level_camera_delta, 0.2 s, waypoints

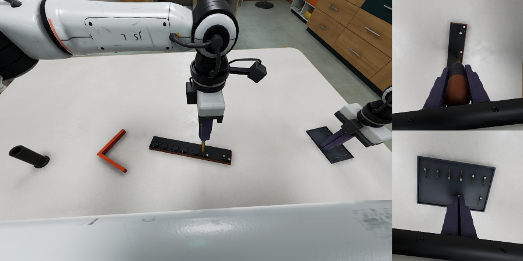R 498 502 265, 0 100 0, 23 0 -97, 2. L 25 353 238, 0 100 0, 5 0 -100, 32. Base. Camera 521, 0 83 56, 100 0 0

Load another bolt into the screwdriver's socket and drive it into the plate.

R495484500500495501498 L500499500500500500490 B500500500
